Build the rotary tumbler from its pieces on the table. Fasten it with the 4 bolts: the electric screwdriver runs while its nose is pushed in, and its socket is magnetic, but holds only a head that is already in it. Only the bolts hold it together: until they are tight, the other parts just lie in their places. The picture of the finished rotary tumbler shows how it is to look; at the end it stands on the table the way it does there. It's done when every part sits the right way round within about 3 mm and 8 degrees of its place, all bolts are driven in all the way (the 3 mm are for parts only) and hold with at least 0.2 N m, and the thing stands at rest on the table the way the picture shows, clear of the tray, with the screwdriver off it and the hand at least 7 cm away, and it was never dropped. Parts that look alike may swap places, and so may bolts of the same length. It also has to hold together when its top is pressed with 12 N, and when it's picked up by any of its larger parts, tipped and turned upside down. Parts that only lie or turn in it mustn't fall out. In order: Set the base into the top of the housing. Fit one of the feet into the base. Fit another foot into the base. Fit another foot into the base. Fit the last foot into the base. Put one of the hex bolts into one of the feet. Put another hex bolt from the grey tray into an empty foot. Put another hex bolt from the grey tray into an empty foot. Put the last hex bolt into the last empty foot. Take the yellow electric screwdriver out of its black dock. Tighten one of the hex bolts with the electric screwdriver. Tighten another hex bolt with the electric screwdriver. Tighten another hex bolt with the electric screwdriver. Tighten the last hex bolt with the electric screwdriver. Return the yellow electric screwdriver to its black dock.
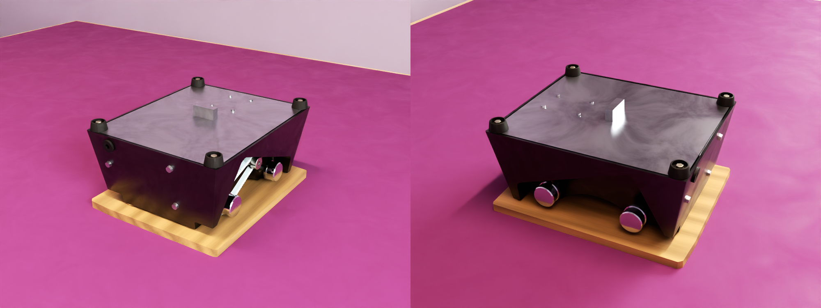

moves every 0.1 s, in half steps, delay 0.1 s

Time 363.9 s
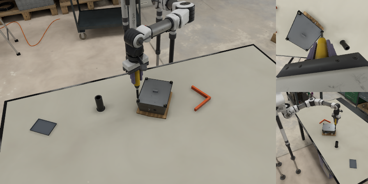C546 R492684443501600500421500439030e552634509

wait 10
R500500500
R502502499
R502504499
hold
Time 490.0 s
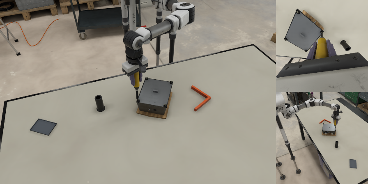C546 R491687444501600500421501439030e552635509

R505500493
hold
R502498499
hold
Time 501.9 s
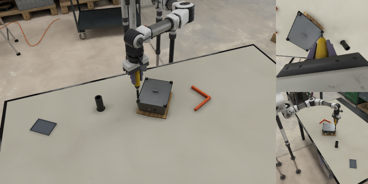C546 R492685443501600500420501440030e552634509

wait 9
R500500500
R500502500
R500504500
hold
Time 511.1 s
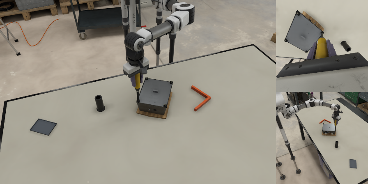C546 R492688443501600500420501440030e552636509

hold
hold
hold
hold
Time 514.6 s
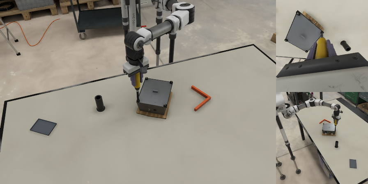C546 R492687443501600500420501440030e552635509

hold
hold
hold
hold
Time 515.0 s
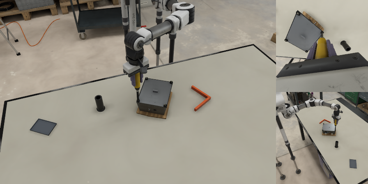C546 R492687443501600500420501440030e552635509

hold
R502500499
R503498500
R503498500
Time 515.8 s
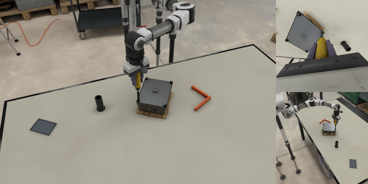C546 R492687442501600500420501440030e552635509

R500502500
hold
hold
hold
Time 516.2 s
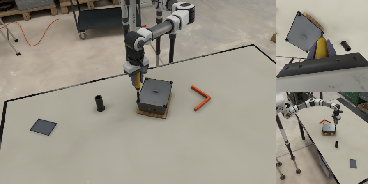C546 R492687443501600500420501440030e552635509

hold
hold
hold
hold
hold
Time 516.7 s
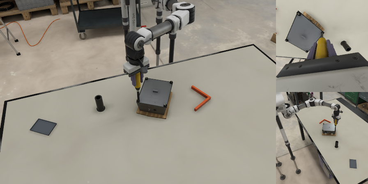C546 R492687443501600500420501440030e552635509

hold
hold
hold
hold
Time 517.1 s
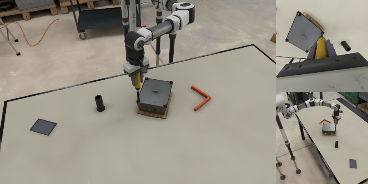C546 R492687443501600500420501440030e552635509

hold
hold
hold
hold
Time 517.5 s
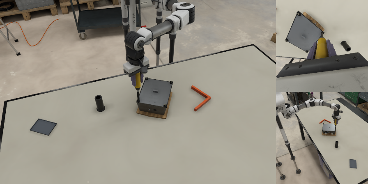C546 R492687443501600500420501440030e552635509

hold
hold
hold
hold
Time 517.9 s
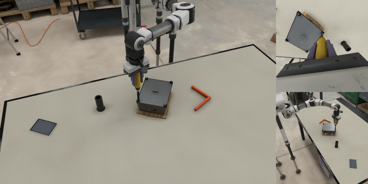C546 R492687443501600500420501440030e552635509

hold
hold
hold
hold
hold
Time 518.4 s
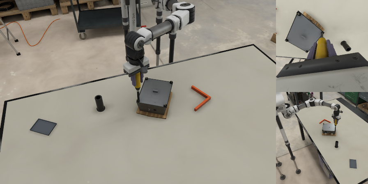C546 R492687443501600500420501440030e552635509

hold
hold
hold
hold
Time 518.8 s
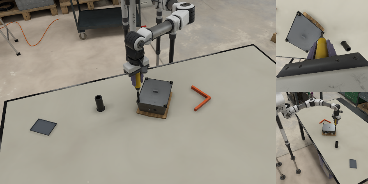C546 R492687443501600500420501440030e552635509

hold
hold
hold
hold
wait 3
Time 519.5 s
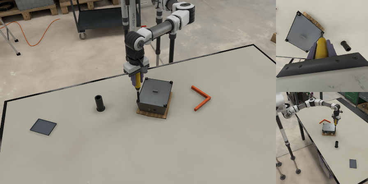C546 R492687443501600500420501440030e552635509

hold
hold
hold
hold
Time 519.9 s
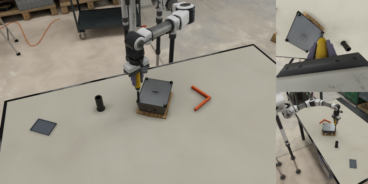C546 R492687443501600500420501440030e552635509

hold
hold
hold
hold
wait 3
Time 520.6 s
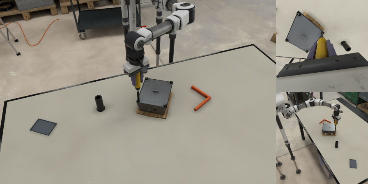C546 R492687443501600500420501440030e552635509

hold
hold
hold
hold
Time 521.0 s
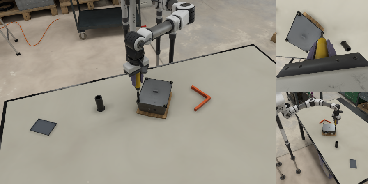C546 R492687443501600500420501440030e552635509

hold
hold
hold
hold
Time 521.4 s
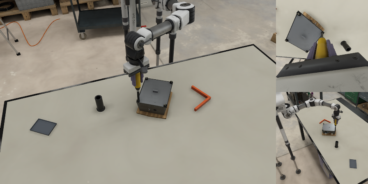C546 R492687443501600500420501440030e552635509

hold
hold
hold
hold
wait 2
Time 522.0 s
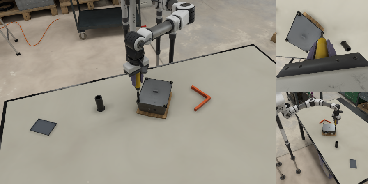C546 R492687443501600500420501440030e552635509

hold
hold
hold
hold
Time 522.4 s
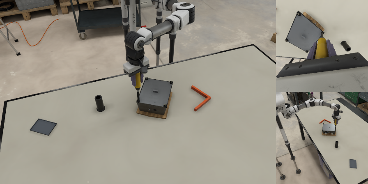C546 R492687443501600500420501440030e552635509

hold
hold
hold
hold
hold
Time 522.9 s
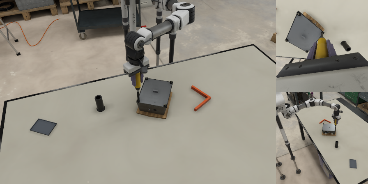C546 R492687443501600500420501440030e552635509

hold
hold
hold
hold
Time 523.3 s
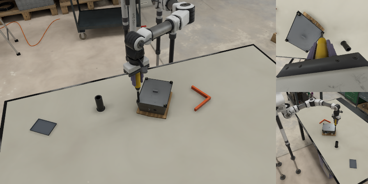C546 R492687443501600500420501440030e552635509

hold
hold
hold
hold
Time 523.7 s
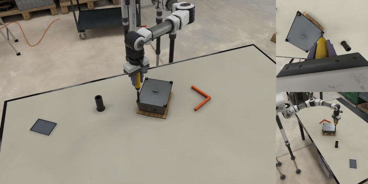C546 R492687443501600500420501440030e552635509

R500498500
R500488500
R502480499
R503474495
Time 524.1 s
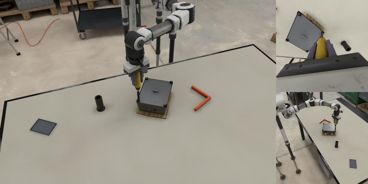C546 R492686442501600500420501440030e552635509

R506478492498500501500
R508488488
R510496487
hold
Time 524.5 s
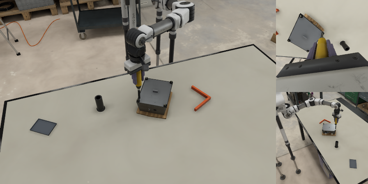C546 R494683441501600499420500440030e552633509

hold
hold
R500498500
hold
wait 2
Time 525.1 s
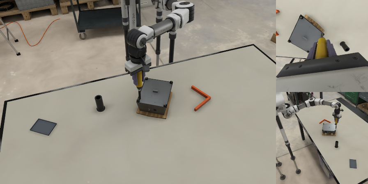C546 R494683440501600499420500440030e551634509

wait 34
R498496501500494500500
R498492501500486500500
R497490503500472500500
R495492504500456500500
R495496507500446500500
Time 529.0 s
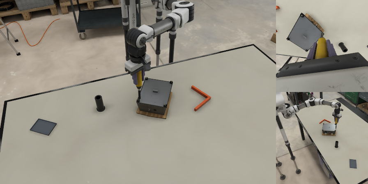C546 R494682440501600500427500432030e551633509

R495498507500440500500
R495500507500438500500
R492500507498438501500
R494500508498440501500
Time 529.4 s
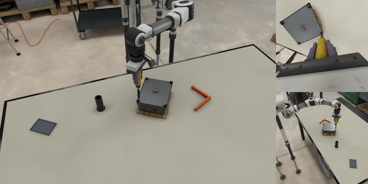C546 R493682441501600500460500409030e551632510

R495500507500440500500
R495500507500438500500
R495500507500438500500
R495498507500438500500
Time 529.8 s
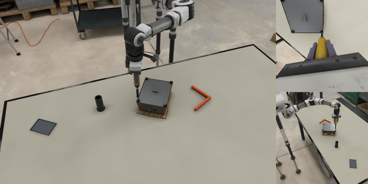C546 R492682443501600500502500400030e551631510

R495498507500438500500
R495500507500440500500
R495500507500440500500
R495502507500442500500
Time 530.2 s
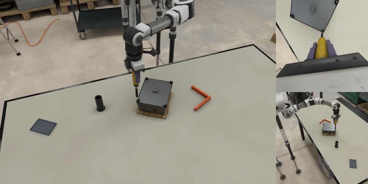C546 R491683444500600500544500410030e551630510

R495504507500448500500
R498508504500462500500
R498514501498480501500
R500514500
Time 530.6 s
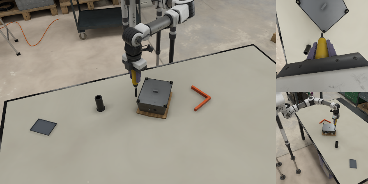C546 R490684445500600501572500431030e552629510

R500506500500498500500
hold
hold
hold
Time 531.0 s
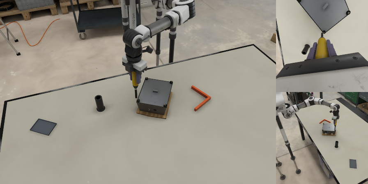C546 R490686445500600500575500434030e552630510

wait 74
R500502500
R500504500
R500506500
R500508500
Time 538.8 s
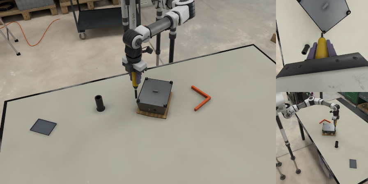C546 R490686445500600500575500434030e552630510

hold
hold
hold
R501498502
hold
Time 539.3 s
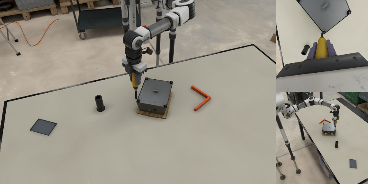C546 R490688445500600500575500434030e552631510

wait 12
R502498499
R503498497
R503500497
R503500497499500498500
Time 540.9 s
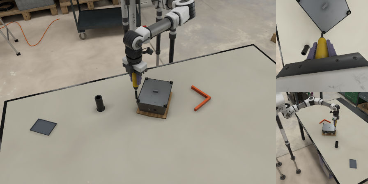C546 R490688445500600500575500433030e552631510

hold
R502498499
R502498499
R503498497
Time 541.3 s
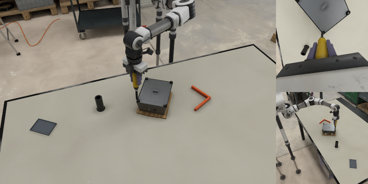C546 R490688444500600500575500433030e552631510

hold
hold
hold
hold
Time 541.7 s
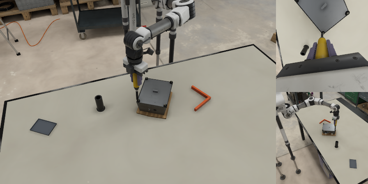C546 R491688444501600500575500433030e552631510

hold
hold
hold
hold
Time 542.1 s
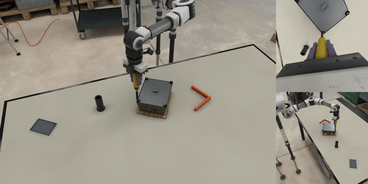C546 R491688444501600500575499433030e552631510

hold
hold
hold
hold
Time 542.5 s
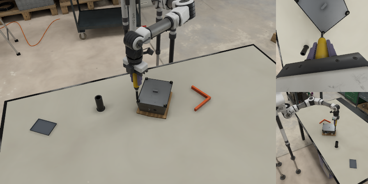C546 R491688444501600500575499433030e552631510

hold
hold
hold
hold
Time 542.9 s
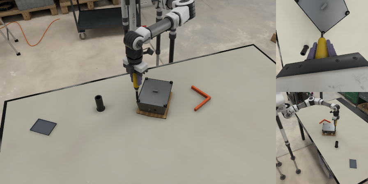C546 R491688444501600500575499433030e552631510

hold
hold
hold
hold
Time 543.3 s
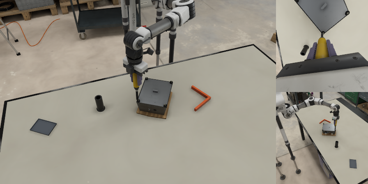C546 R491688444501600500575499433030e552631510

hold
hold
hold
hold
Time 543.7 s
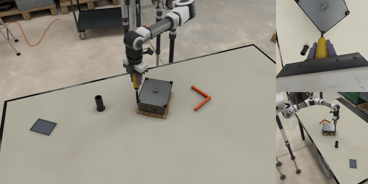C546 R491688444501600500575499433030e552631510

hold
hold
hold
hold
hold
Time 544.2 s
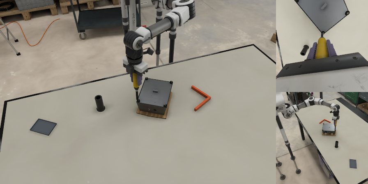C546 R491688444501600500575499433030e552631510

hold
hold
hold
hold
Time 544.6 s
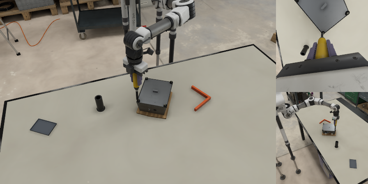C546 R491688444501600500575499433030e552631510

hold
hold
hold
hold
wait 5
